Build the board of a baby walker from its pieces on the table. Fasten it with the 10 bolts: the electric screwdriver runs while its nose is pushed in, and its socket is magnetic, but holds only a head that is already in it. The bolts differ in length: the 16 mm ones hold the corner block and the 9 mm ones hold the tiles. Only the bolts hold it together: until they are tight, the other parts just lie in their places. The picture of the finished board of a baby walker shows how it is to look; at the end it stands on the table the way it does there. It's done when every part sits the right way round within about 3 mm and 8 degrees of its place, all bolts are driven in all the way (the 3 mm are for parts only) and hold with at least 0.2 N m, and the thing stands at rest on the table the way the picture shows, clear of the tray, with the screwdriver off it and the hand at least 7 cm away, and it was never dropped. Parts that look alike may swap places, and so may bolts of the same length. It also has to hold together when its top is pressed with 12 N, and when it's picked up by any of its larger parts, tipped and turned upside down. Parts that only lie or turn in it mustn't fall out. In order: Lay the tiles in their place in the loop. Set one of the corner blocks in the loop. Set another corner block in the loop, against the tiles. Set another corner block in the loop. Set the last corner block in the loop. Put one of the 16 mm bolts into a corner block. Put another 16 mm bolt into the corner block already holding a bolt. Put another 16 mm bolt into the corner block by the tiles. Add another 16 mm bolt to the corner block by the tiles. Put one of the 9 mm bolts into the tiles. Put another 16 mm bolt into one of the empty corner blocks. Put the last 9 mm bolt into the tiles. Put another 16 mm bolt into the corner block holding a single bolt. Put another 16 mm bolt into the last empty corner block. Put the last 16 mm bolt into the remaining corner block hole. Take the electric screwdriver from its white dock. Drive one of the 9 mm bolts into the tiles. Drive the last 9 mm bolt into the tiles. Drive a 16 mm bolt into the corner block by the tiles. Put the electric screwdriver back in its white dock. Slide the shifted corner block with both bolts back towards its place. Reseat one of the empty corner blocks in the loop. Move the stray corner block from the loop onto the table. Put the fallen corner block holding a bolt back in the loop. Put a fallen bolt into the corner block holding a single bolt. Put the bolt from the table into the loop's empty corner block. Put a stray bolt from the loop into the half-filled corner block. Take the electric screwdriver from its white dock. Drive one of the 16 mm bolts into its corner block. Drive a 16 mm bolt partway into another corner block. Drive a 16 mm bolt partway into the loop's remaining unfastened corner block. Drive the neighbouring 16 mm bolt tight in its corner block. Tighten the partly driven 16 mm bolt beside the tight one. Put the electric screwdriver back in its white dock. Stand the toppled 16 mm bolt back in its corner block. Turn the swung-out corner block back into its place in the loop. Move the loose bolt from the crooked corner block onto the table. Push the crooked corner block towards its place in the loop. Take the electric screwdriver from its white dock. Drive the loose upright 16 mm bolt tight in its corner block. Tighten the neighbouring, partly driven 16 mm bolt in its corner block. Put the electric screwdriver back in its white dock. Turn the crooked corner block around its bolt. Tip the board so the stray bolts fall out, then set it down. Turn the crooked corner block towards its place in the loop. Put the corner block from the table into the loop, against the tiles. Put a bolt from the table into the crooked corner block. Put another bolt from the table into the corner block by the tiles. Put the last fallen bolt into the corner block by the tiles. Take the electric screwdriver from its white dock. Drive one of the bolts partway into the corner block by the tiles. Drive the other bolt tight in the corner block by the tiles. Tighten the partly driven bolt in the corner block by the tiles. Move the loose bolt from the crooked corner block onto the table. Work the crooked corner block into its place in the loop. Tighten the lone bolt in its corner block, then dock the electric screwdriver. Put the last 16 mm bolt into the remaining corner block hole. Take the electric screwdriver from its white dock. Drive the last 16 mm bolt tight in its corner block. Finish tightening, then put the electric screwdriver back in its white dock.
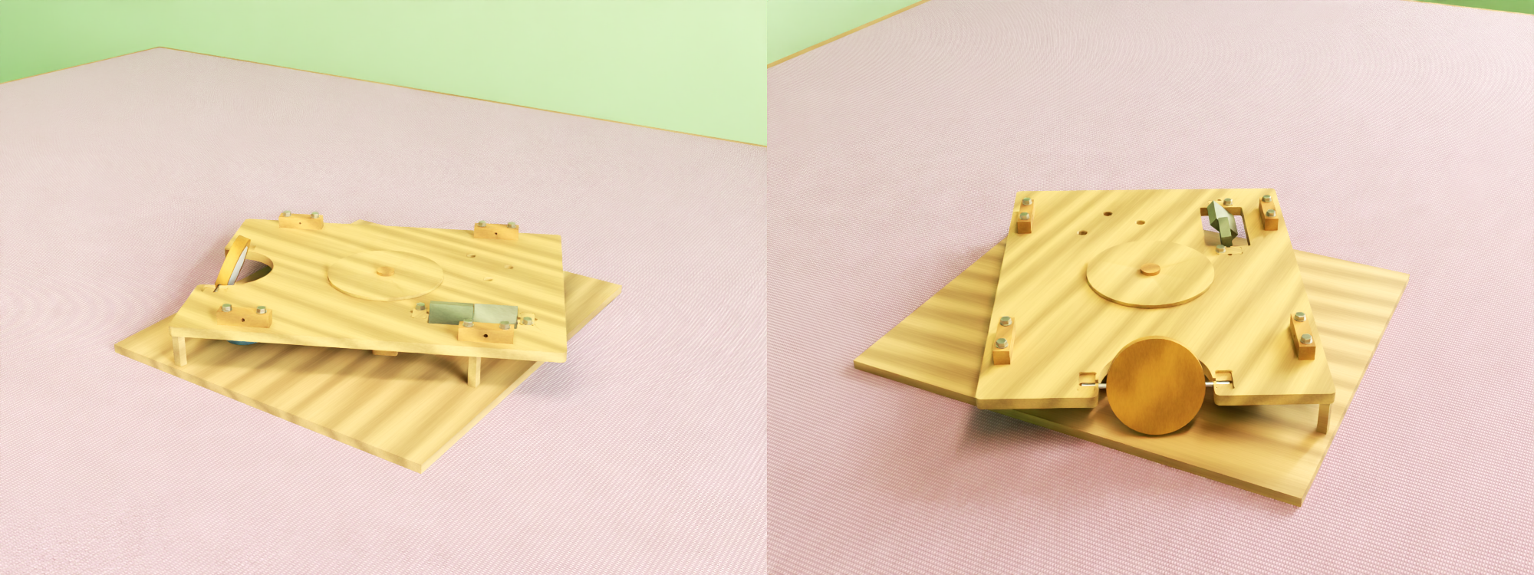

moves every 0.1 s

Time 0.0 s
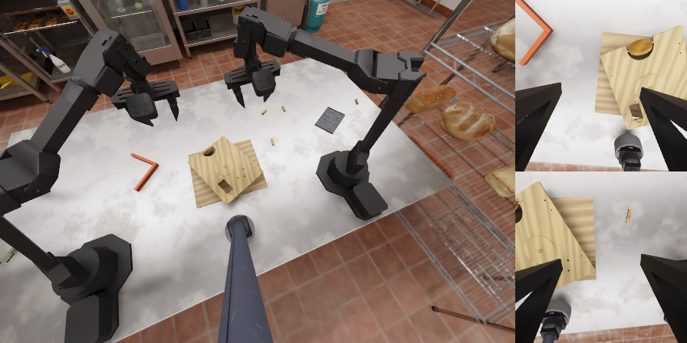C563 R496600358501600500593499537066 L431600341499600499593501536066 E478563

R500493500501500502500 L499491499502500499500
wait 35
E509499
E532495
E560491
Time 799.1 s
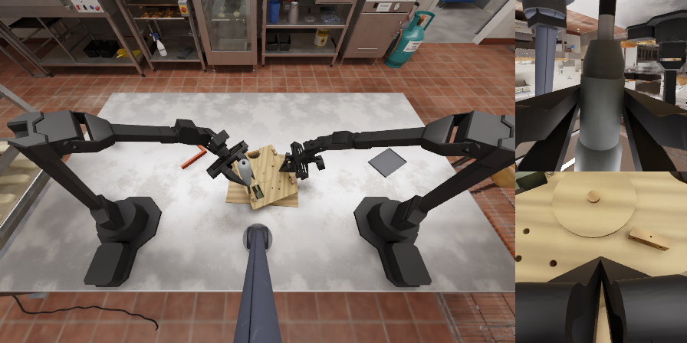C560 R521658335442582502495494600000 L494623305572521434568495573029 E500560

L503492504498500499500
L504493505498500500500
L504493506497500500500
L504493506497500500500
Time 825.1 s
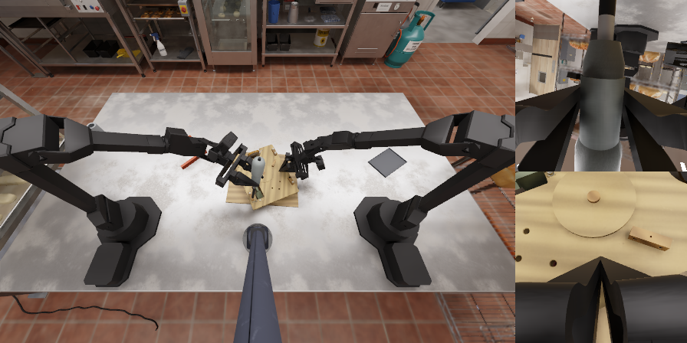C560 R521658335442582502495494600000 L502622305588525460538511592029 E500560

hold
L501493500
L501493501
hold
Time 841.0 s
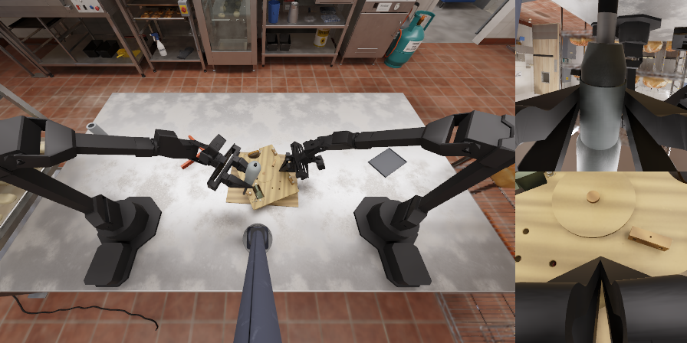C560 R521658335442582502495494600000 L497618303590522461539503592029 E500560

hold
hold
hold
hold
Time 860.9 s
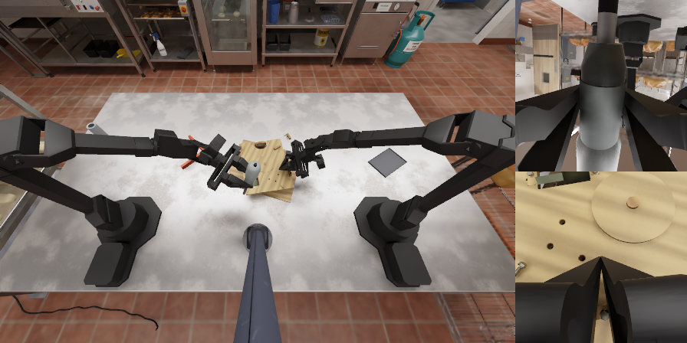C560 R521657337441581503496493600000 L497618303590522461539502592029 E500560

hold
hold
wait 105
R496487502 L501488501
R496484502 L501487501
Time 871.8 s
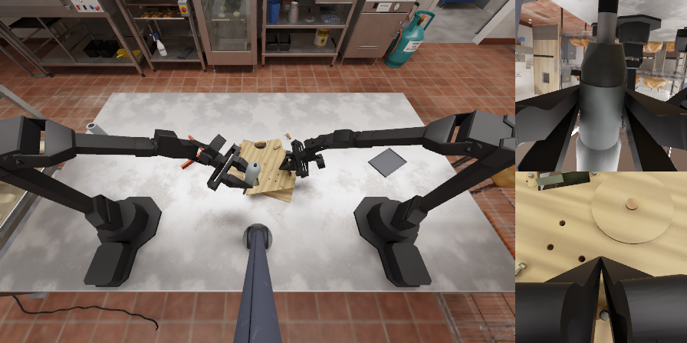C560 R521657337441581504496493600000 L497618303589522461539503592029 E500560

R496479502 L501483501
R495472503 L502479501
R494467503 L502474501
R494464504 L502469502
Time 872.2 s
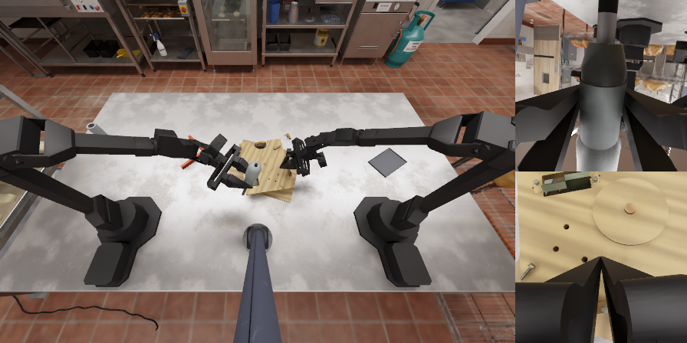C560 R521653337442581503497494600000 L497618302589523461539505592029 E500560

R495465504 L502466502
R495466504 L502466502
R496469504 L502469502
R496473504 L502471501
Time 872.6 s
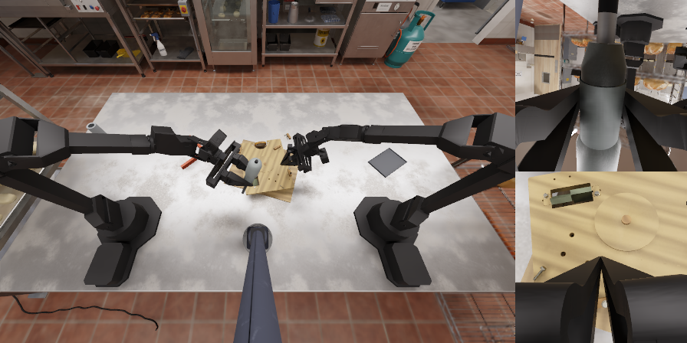C560 R521647337442581503496494600000 L497615302589523460539505592029 E500560

hold
R495481504
hold
hold
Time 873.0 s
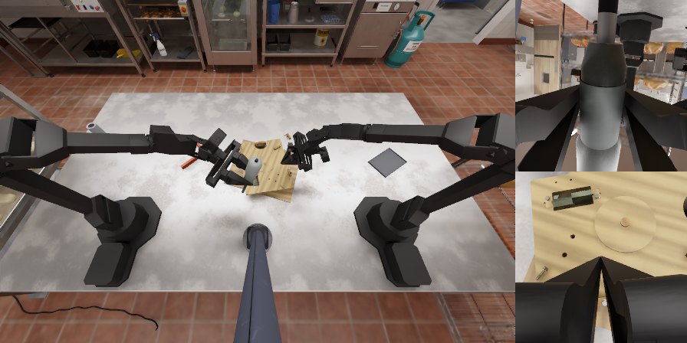C560 R521646337442581503496493600000 L497614303589523461539505592029 E500560

hold
R496485503
hold
hold
hold
R496485503
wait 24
L501479500
hold
hold
hold
hold
hold
hold
hold
hold
hold
hold
hold
hold
hold
hold
hold
hold
hold
hold
hold
hold
hold
R498487503502501503500 L501481503
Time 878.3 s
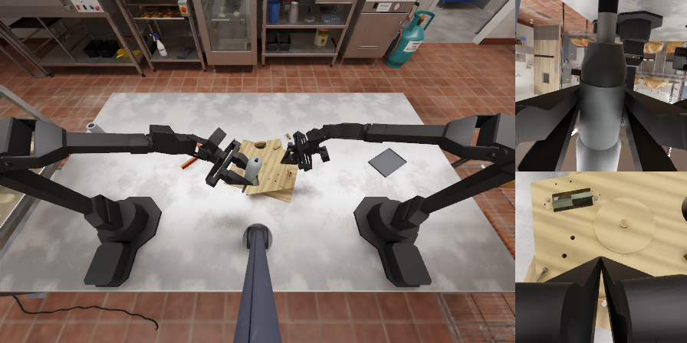C560 R521645337442581503496493600000 L497613303589523461539504592029 E500560

R502487505501503502500 L501485509501498496500
R508487509499506501500 L500487520500496497500
R517487513497510499500 L498486533500493496500
R526487517495513498500 L495485546499491496500
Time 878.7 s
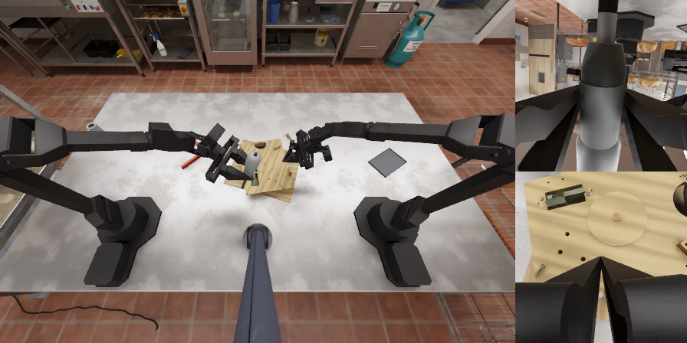C560 R524644339443582505503497600000 L496613308591523465535504593029 E500560

R532486520494516498500 L491485556500489495500
R536485522494518497500 L487483562500488495500
R538483522494520497500 L483483565500487495500
R539483521495520497500 L480483565501487495500
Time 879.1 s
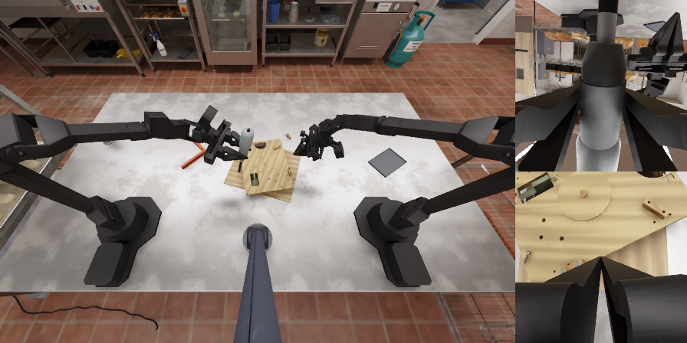C560 R535642346449585509524505597000 L492612327595521477523505597029 E500560

R541483519495520497500 L477484563501487495500
R541485517495520496530 L474484562501487495500
R542485516495521496500 L472483561501488495500
R541486515496520496500 L470482559501488495500
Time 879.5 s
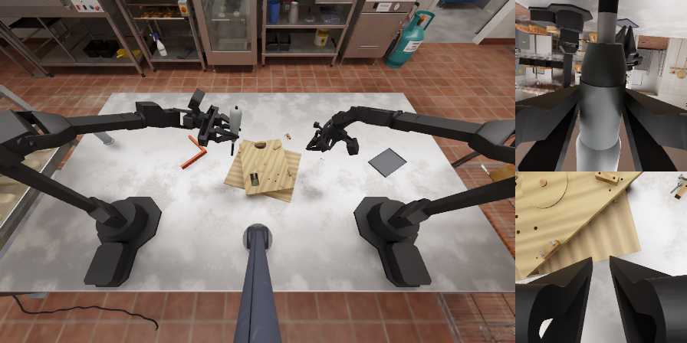C560 R548639352456589513547510588019 L483610347598519491508505600029 E500560

R541486513496520496500 L468482557502488495500
R541487512496521496500 L465482554502487495500
R541488510496521496500 L462482552502487495500
R541489508497521496500 L459482551502487495500
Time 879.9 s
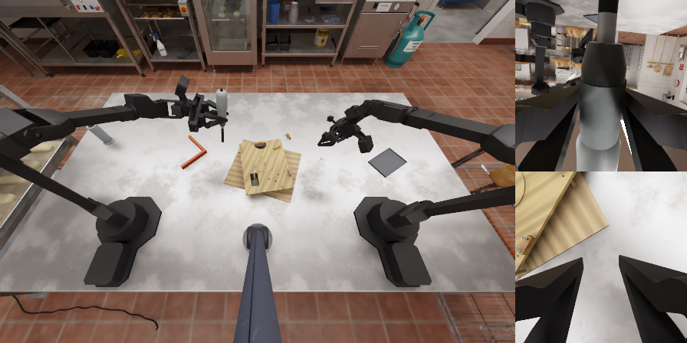C560 R561637356464592517567513573030 L471609363599516505494505600029 E500560

R541489507497521496500 L457481551502488495500
R541489506498521496500 L455481549503488496500
R541489505498521496500 L452482546503488496500
R541489504498521496500 L450483543503487496500
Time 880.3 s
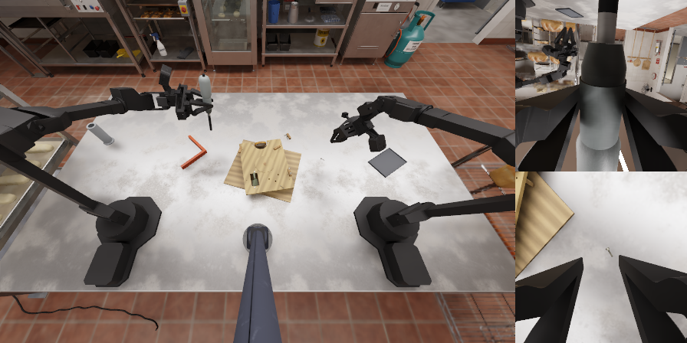C560 R574636358474594520583512554030 L456607378597514519481504598029 E500560

R540488502498521496500 L448483540503487496500
R539488501498522495500 L447482538503487496500
R539488500499522495500 L445483537503488496500
R539489499499522495500 L444483535503488497500
